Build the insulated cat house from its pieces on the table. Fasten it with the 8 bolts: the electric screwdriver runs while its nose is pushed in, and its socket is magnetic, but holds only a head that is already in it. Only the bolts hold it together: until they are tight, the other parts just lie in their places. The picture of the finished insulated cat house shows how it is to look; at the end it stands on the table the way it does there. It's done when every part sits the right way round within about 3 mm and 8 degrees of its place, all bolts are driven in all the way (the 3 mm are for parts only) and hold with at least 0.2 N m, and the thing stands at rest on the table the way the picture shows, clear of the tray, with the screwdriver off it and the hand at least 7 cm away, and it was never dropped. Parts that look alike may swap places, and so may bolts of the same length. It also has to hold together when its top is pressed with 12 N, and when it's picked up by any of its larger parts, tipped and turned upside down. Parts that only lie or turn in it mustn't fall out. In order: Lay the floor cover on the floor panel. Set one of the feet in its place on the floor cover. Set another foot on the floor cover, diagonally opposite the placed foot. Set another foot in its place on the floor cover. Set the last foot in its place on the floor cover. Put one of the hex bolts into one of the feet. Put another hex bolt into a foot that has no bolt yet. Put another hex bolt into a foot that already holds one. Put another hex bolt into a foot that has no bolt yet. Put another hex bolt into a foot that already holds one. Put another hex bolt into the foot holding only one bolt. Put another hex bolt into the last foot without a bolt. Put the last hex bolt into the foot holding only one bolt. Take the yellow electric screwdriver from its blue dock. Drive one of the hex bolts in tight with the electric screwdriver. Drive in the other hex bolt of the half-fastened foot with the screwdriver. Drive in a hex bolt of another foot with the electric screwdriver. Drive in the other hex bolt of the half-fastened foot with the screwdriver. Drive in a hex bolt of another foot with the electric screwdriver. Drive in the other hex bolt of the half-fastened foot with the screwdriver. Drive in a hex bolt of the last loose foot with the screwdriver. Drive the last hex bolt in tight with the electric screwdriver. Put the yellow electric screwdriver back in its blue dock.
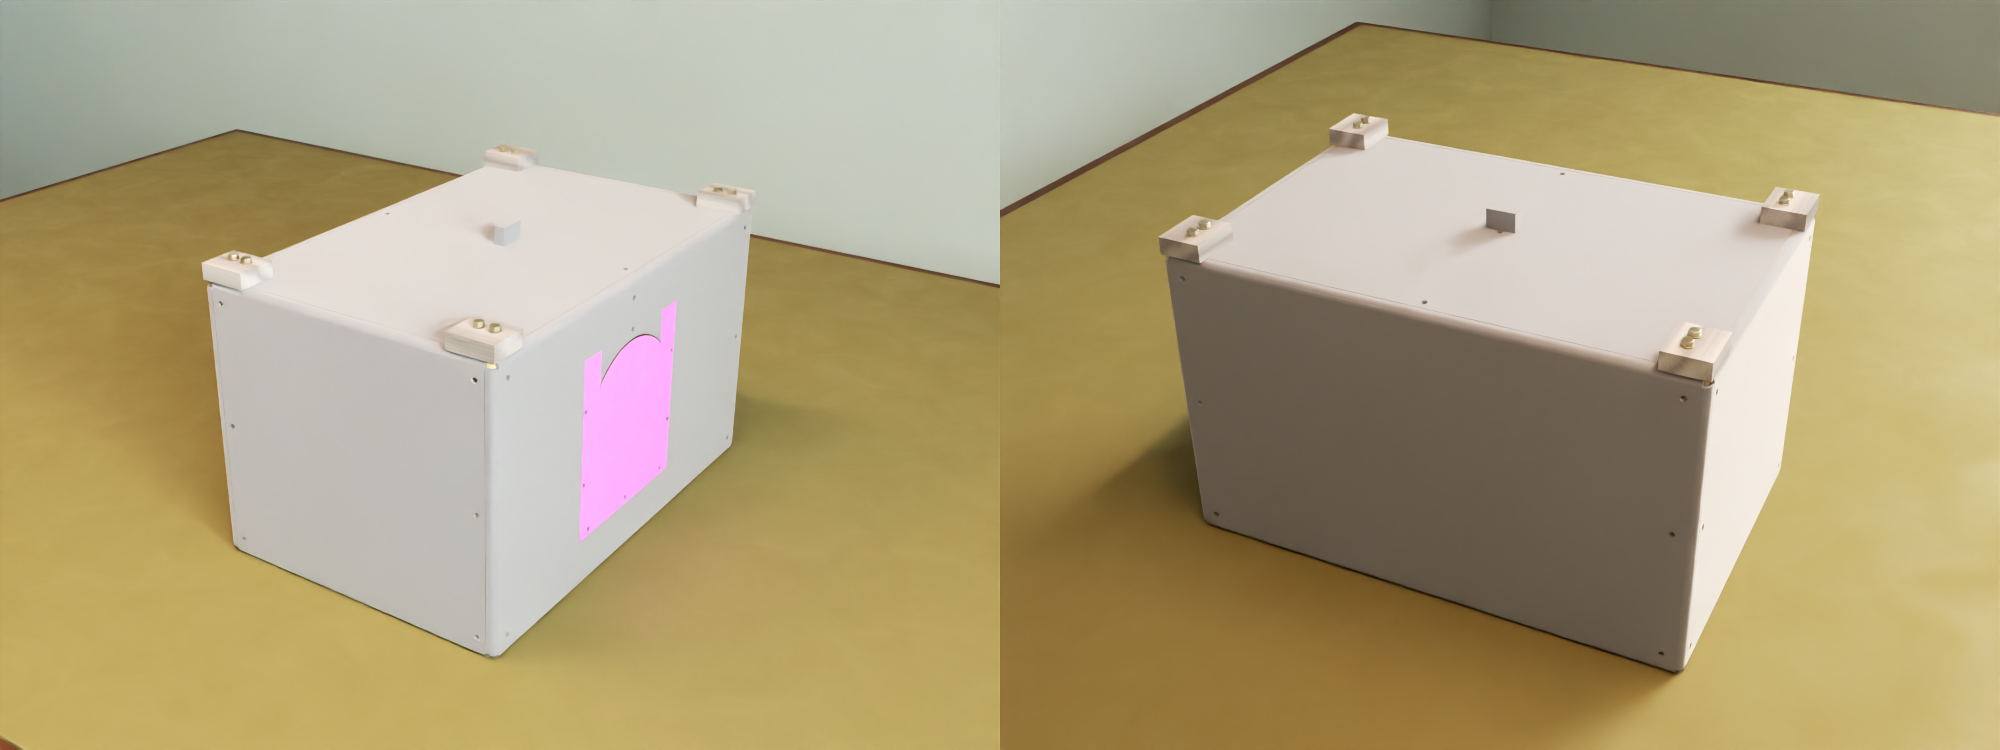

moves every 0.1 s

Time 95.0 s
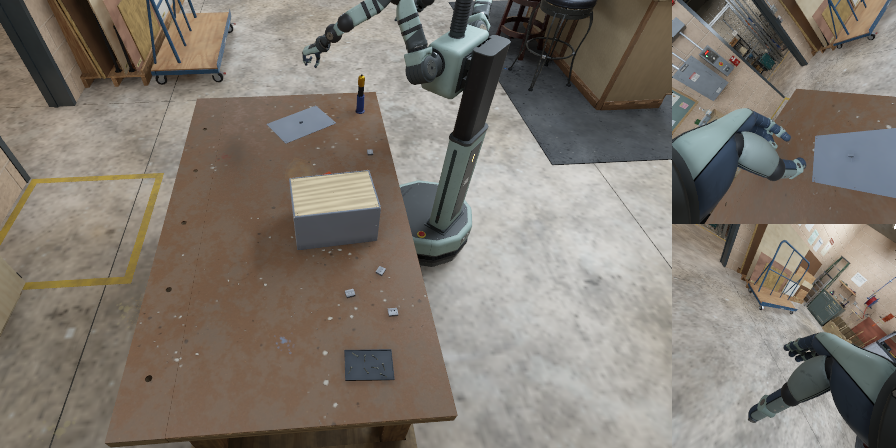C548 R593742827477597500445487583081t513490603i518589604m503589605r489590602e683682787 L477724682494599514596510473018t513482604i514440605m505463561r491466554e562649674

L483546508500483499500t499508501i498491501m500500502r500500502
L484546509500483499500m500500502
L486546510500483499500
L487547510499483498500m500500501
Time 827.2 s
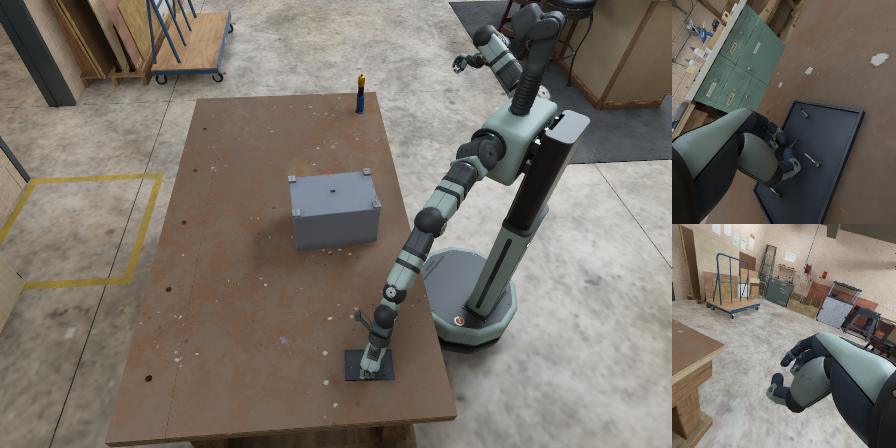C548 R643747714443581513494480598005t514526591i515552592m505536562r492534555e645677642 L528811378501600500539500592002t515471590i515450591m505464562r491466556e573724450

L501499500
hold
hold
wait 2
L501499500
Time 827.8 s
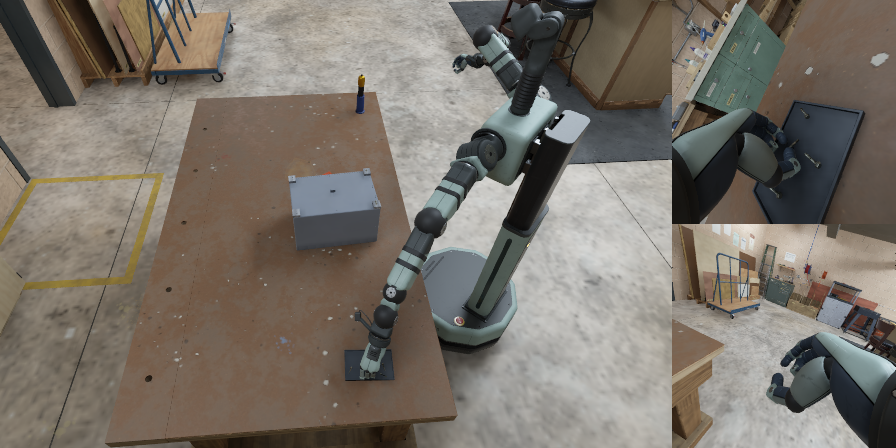C548 R643747714443581513494480598005t514526591i515552592m505536562r492534555e645677642 L527811378500600500539500592002t515471590i515450591m505464562r491466556e573724450

L501500500
L501501500
L501501500
L501502500
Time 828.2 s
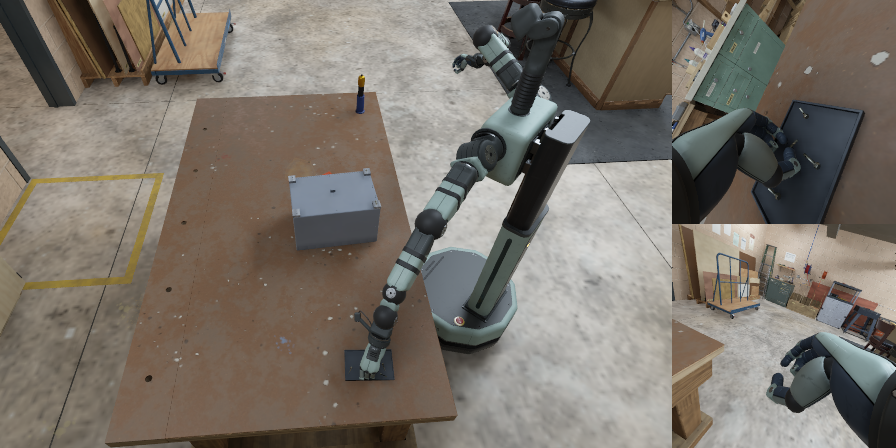C548 R643747714443581513494480598005t514526591i515552592m505536562r492534555e645677642 L527812378501600500539500592002t515471590i515450591m505464562r491466556e573726450

L501502501500499500500
L501502501
L501499500500500500500
hold
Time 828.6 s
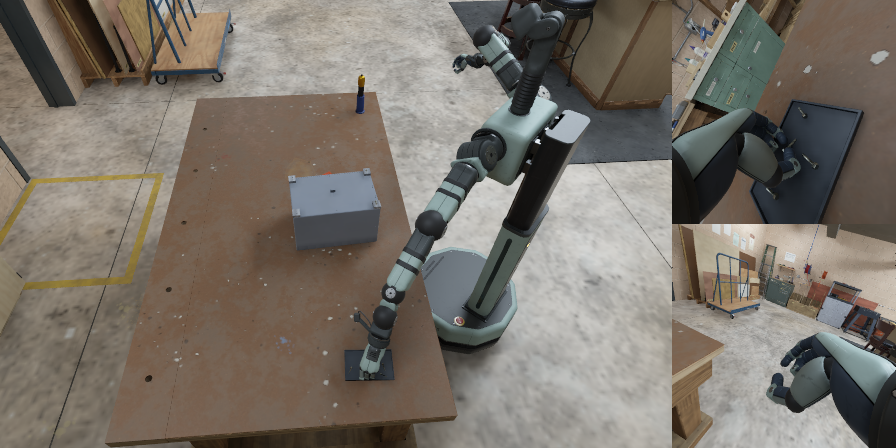C548 R643747714443581513494480598005t514526591i515552592m505536562r492534555e645677642 L527812378501600500538500592002t515471590i515450591m505464562r491466556e574727450

hold
hold
hold
Li500499501
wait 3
L501500500
L501501500
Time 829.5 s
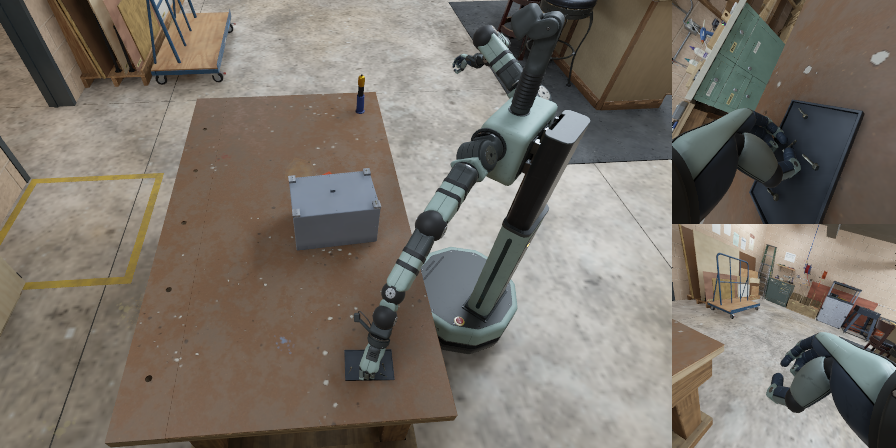C548 R643747714443581513494480598005t514526591i515552592m505536562r492534555e645677642 L527812378500600500538500592002t515472590i515450591m505464562r491466556e574727450

Li499499501
L502502501t500497500i500502501
Lt500495500i500504501
L502499501
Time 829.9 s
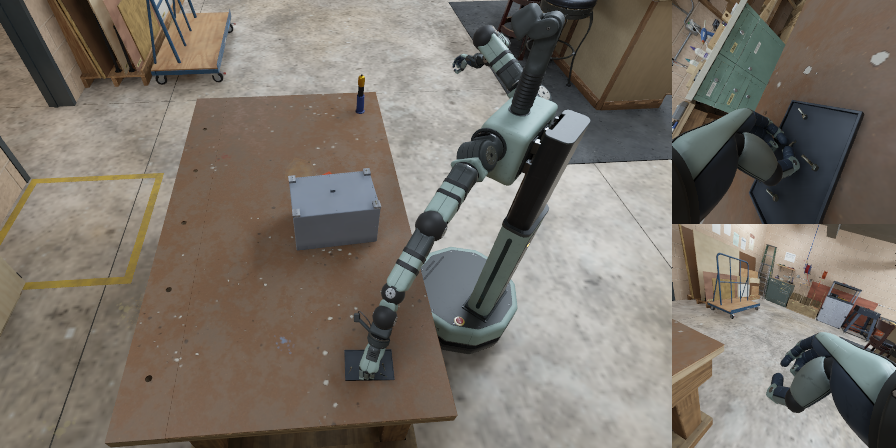C548 R643747714443581513494480598005t514526591i515552592m505536562r492534555e645677642 L527812378500600500538500592000t515468590i515452591m505464562r491466556e574728450

L502500501t500496500i500504500
L502504500t500497500i501505500
Lt500499500
Lt500499499i500501500r500500499
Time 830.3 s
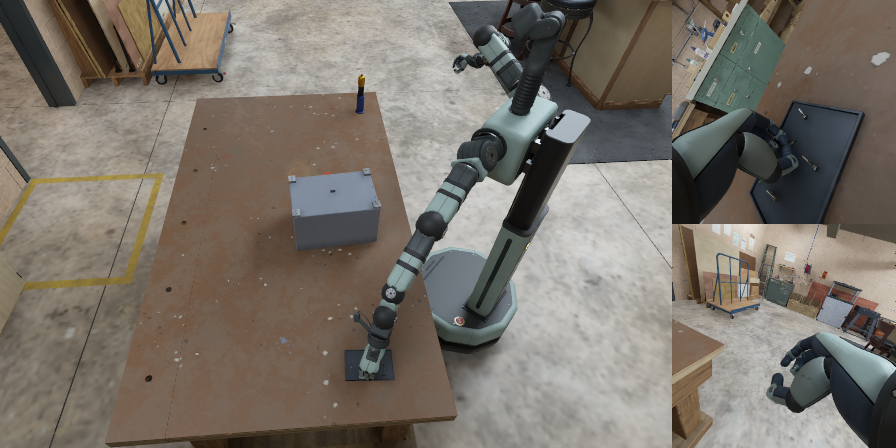C548 R643747714442581513494480598005t514526591i515552592m505536562r492534555e645677642 L527812378500600500538500592000t514467591i516456592m505464562r491466556e574728450

L502503501501500500500t501497497i500502498m500500498r500500497
Lm500500497
Lt501496498i501503499
Li500503500m500500497r500500498
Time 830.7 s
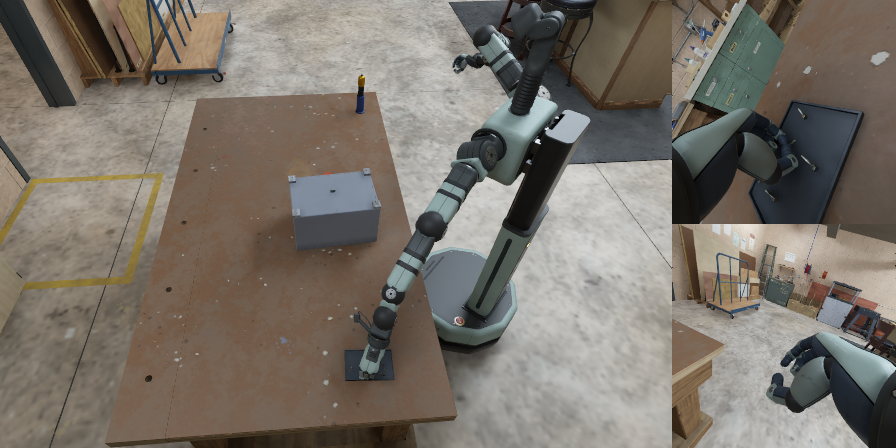C548 R643747714443581513494480598005t514526591i515552592m505536562r492534555e645677642 L527812378500600500538500592000t515466589i516456590m505464560r491466553e574728450

Lm500500497r500500498
Lr500500498
Lm500500497r500500498
L503499500t500497500i500502500r500499498
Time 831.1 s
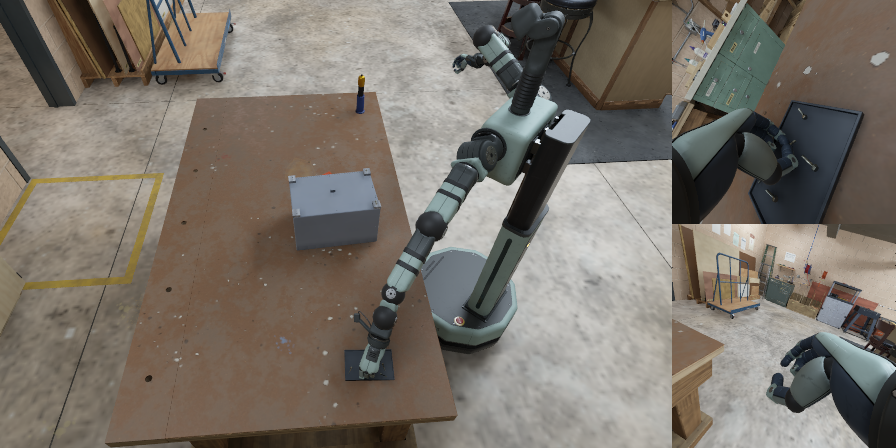C548 R643747714443581513494480598005t514526591i515552592m505536562r492534555e645677642 L527812378500600500538500592000t515466590i516456591m506464556r491466550e574728450

L503496500t500498500i500501500m500499499
L502493500
L501490500m500500501r500500501
L501486501
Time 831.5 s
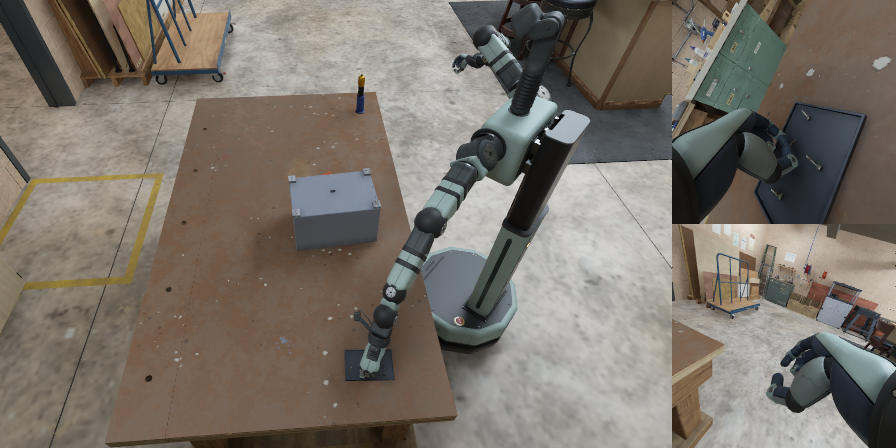C548 R643747714443581513494480598005t514526591i515552592m505536562r492534555e645677642 L527810378500600501538499592000t514466590i516455592m506463556r491465550e573724450

L501487501m500500502
L501491501r500500501
hold
hold
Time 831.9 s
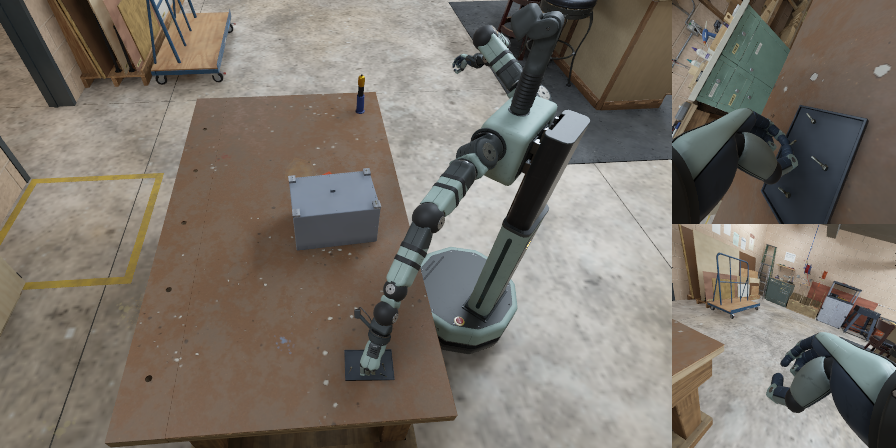C548 R643747714443581513494480598005t514526591i515552592m505536562r492534555e645677642 L527807378500600500538499592000t514466590i516455592m506463557r491465551e571720451

Lm500500501r500500501
Lt500499499
hold
Lt501499499
hold
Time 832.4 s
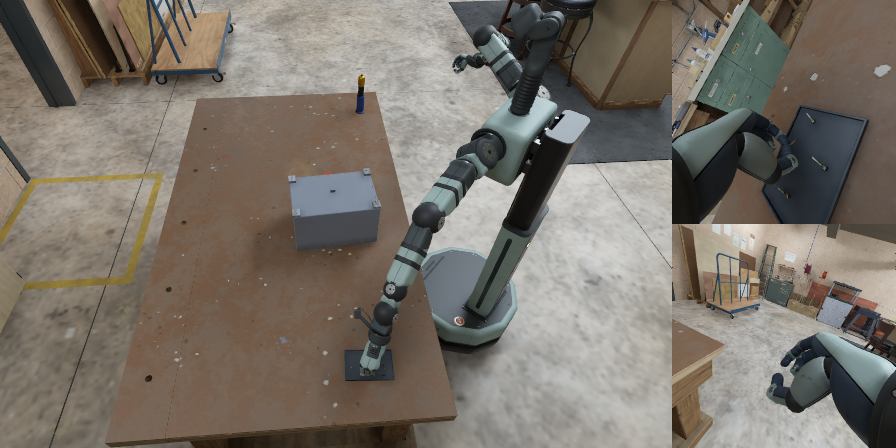C548 R643747714443581513494480598005t514526591i515552592m505536562r492534555e645677642 L527807378500600500538499592000t514466590i516456591m506463558r491465552e571720451

hold
Li500501500
hold
hold
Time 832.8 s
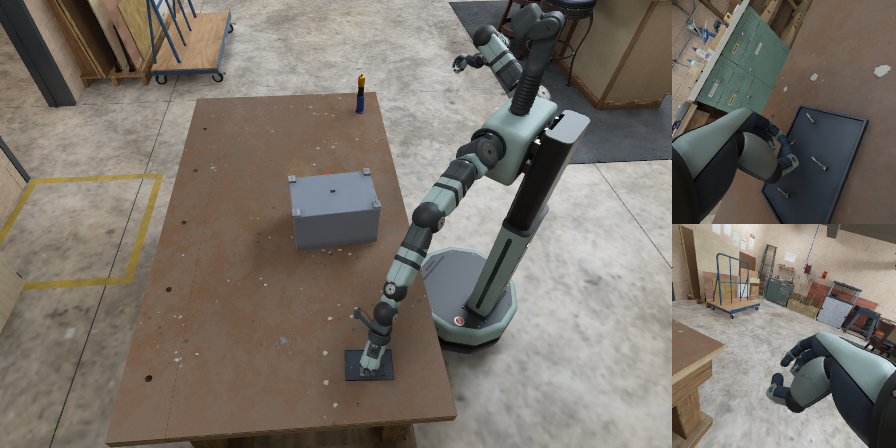C548 R643747714443581513494480598005t514526591i515552592m505536562r492534555e645677642 L527807378500600500538499592000t515466590i516456591m506463558r491465552e571720451

hold
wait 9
Li500501499
hold
hold
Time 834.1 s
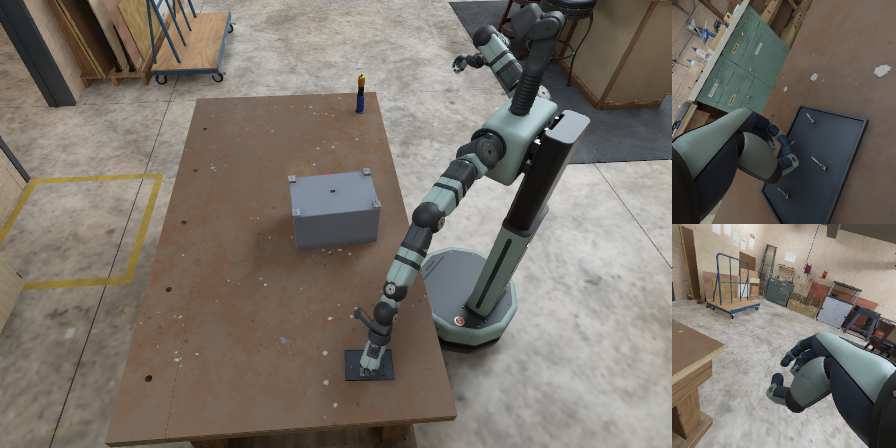C548 R643747714443581513494480598005t514526591i515552592m505536562r492534555e645677642 L527807378500600500538499592000t515466590i516456591m506463558r491465552e571720451

hold
hold
hold
Lt499499500
hold
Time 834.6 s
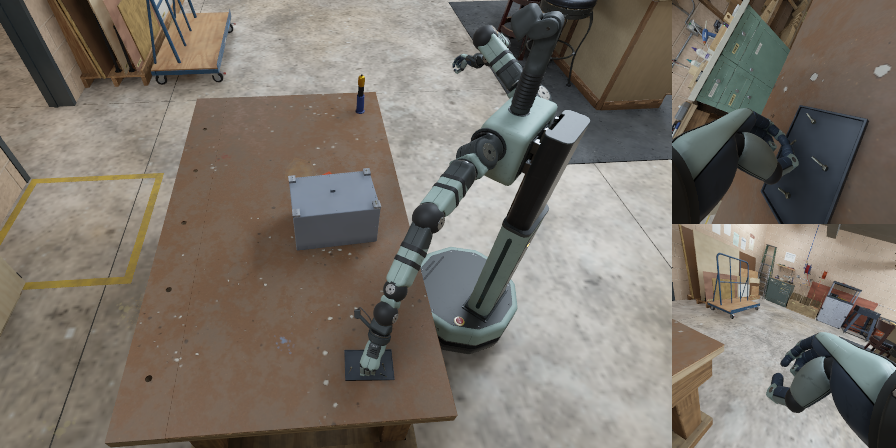C548 R643747714443581513494480598005t514526591i515552592m505536562r492534555e645677642 L527807378500600500538499592000t515466590i516455591m506463558r491465552e571720451

hold
hold
Lt500499499
hold
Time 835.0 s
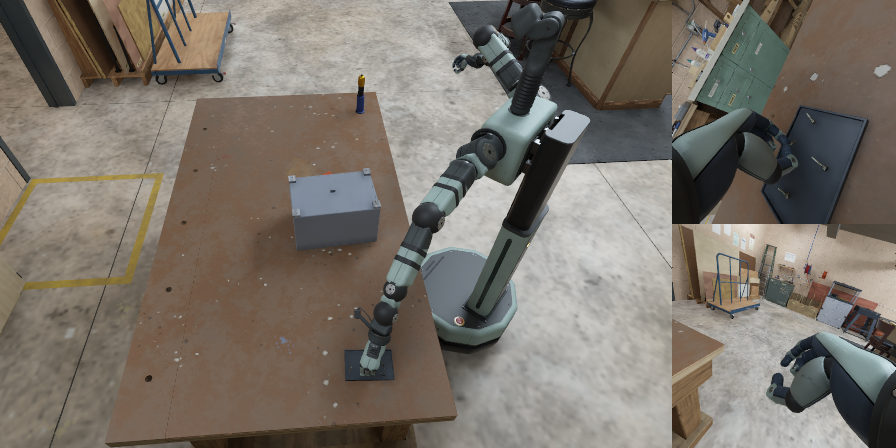C548 R643747714443581513494480598005t514526591i515552592m505536562r492534555e645677642 L527807378500600500538499592000t514466590i516455591m506463558r491465552e571720451

hold
hold
hold
hold
Lt501499500
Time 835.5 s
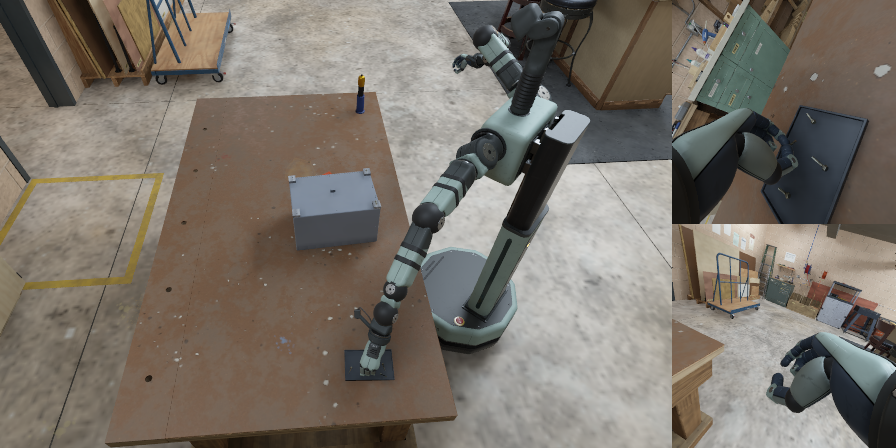C548 R643747714443581513494480598005t514526591i515552592m505536562r492534555e645677642 L527807378500600500538499592000t514466590i516455591m506463558r491465552e571720451

hold
hold
hold
hold
hold
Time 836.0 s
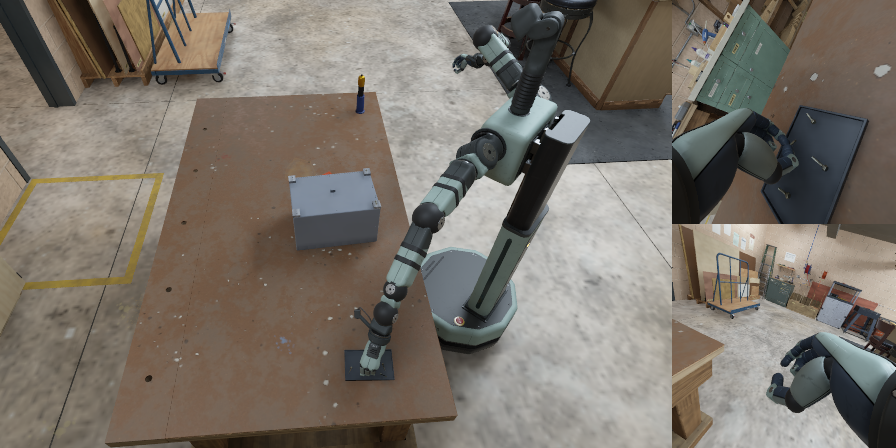C548 R643747714443581513494480598005t514526591i515552592m505536562r492534555e645677642 L527807378500600500538499592000t515466590i516455591m506463558r491465552e571720451

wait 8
Lt500499499
hold
hold
hold
hold
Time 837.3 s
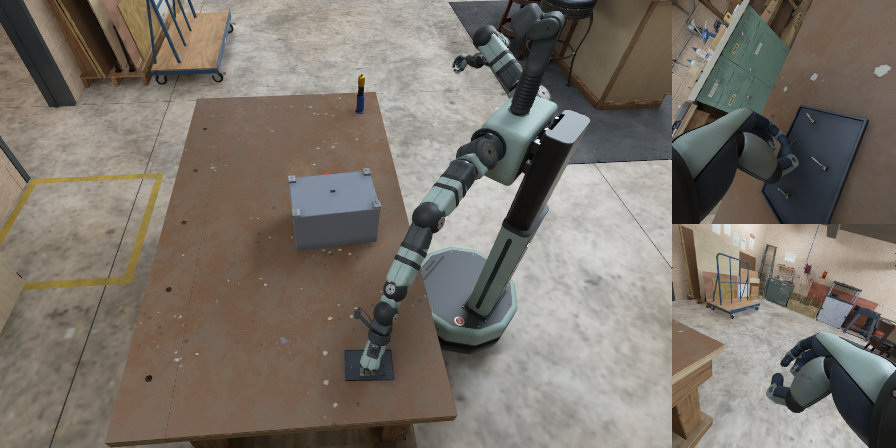C548 R643747714443581513494480598005t514526591i515552592m505536562r492534555e645677642 L527807378500600500538499592000t515466590i516455591m506463558r491465552e571720451

hold
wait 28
L502498501
L502496502499500500500
L500493503498501500500
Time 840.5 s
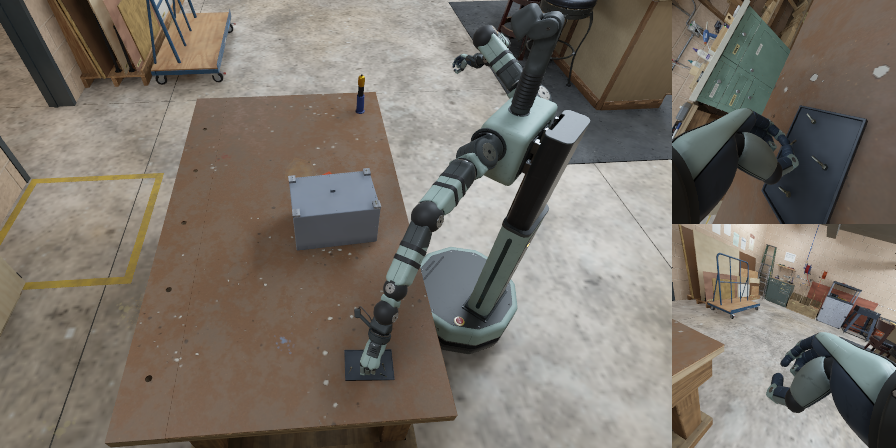C548 R643747714443581513494480598005t514526591i515552592m505536562r492534555e645677642 L527806379500600500538500592000t515466590i516455591m506463558r491465552e570719451

L498491505497502499500
L496489509497502499500
L495487511496503499500
L493484513495503498500
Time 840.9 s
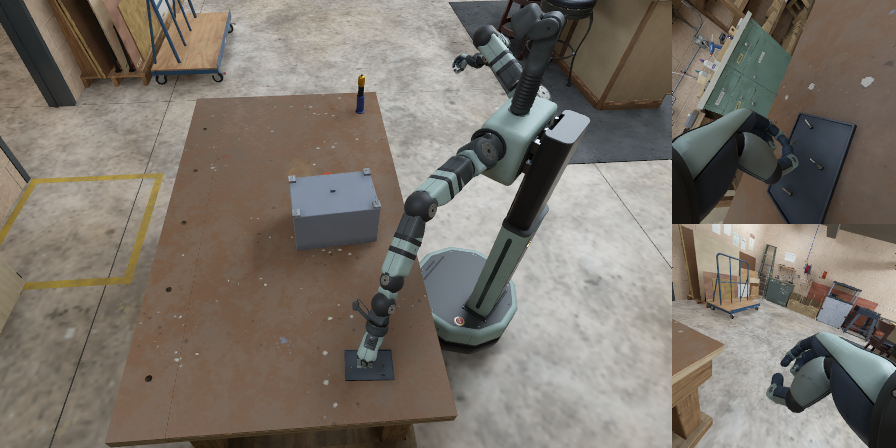C548 R643747714443581513494480598005t514526591i515552592m505536562r492534555e645677642 L525802382502600494542505591000t515466590i516455591m506463558r491465552e565713456

L492483514495503498500
L491482517495503498500
L489481521494504498500
L486479526493505498500
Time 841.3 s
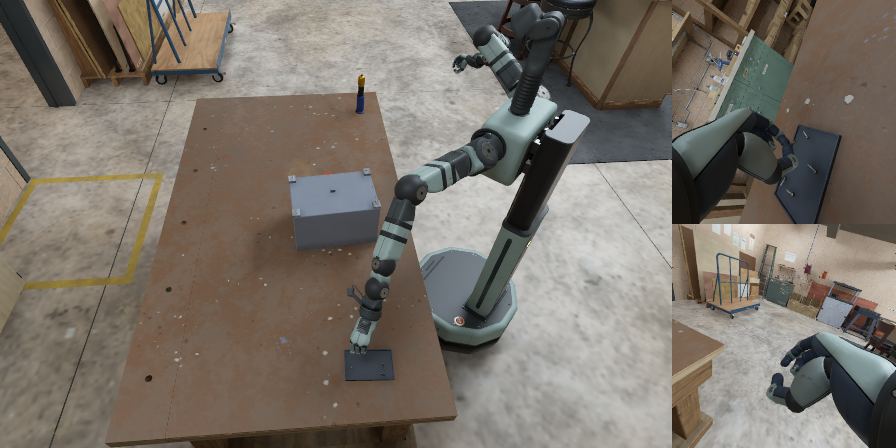C548 R643747714443581513495480598005t514526591i515552592m505536562r492534555e645677642 L520794390504599486547511588000t515466590i516455591m506463558r491465552e558705464

L485476530492505497500
L483473535492506497500
L482471538492506496500
L481470541491507496500
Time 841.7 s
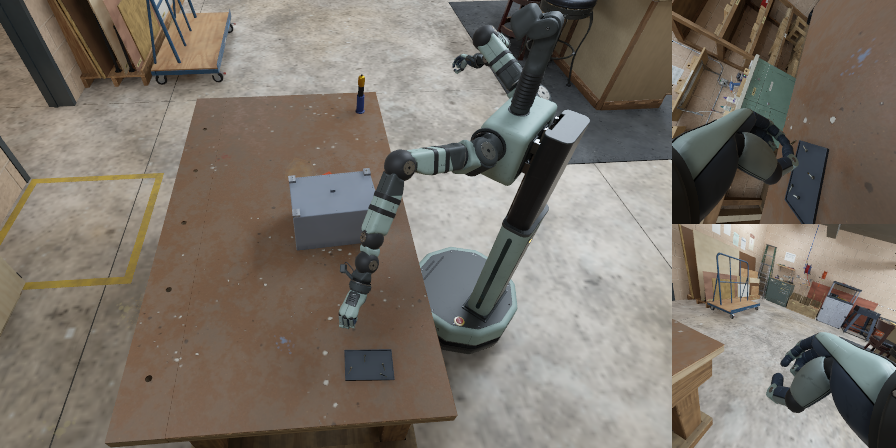C548 R643747714443581513495480598005t514526591i515552592m505536562r492534555e645677642 L513783404507596473555518582000t515466590i516455591m506463558r491465552e551694479

L481471542490507496500
L480472543490507496500
L480473545490507496500
L481475545491507496500
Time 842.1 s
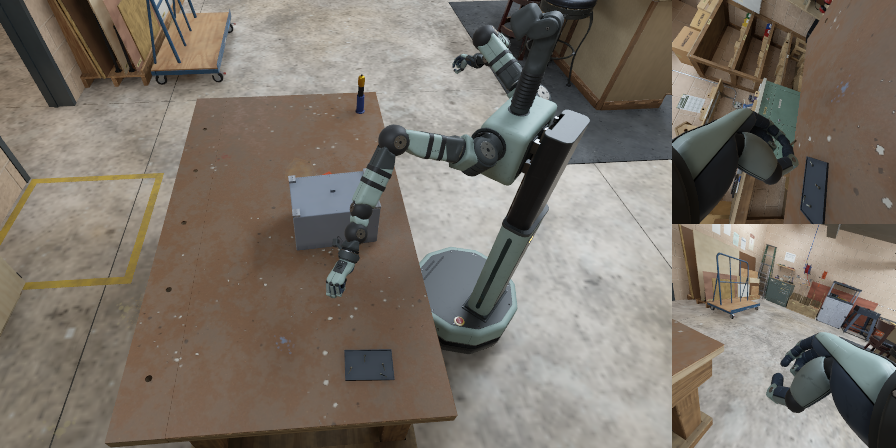C548 R643747714443581513495480598005t514526591i515552592m505536562r492534555e645677641 L504772422509591459564527572000t515466590i516455591m506463558r491465552e547687497

L481476546491507496500
L480476545490507496500
L479476545490508496500
L479477546490508495500
